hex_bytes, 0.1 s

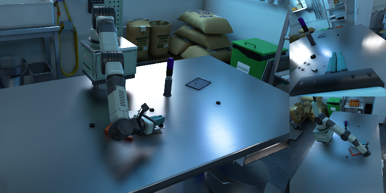R 106 677 1093, 72 17 67, 68 0 -73, 6. Camera 749, 3 46 89, 100 -6 0

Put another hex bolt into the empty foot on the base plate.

7FA800801800800800FFF
